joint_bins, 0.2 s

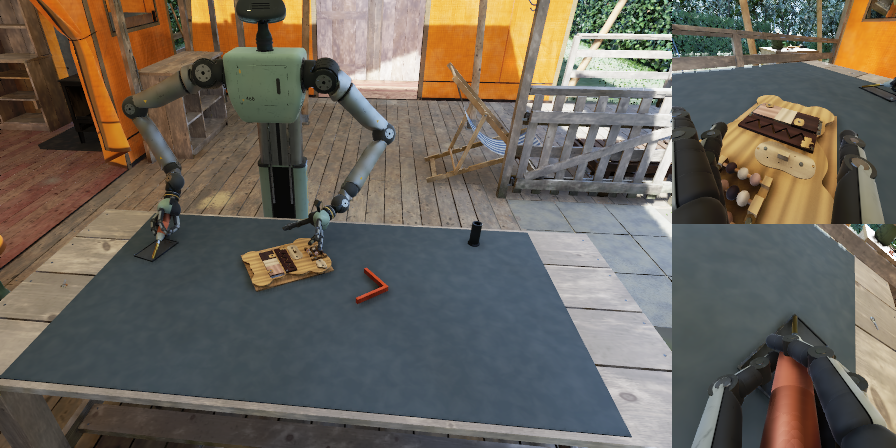R joints 16 72 -96 105 48 -24 124, 394 -398 57, 79 1 -61, 35 -83 44, 24, tips 0 -12 142, 23 -10 143, 0 30 147, -23 -3 145. L joints -15 48 -44 98 14 20 118, 420 161 94, 74 -64 -21, -65 -76 0, 126, tips 0 76 145, 23 -102 130, 0 -74 147, -23 -102 129. Torso joints 860. Base. Camera 1806 425 987, -85 -7 -52, -8 100 0

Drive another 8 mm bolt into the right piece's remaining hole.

127 124 127 126 134 123 96 19 128 128 128 128 128 128 128 128 128 128 128 128 128 128 128 128 128 128 128 255 128 128 128 128 128 128 128 128 128 128 128 128 128 128 128 128
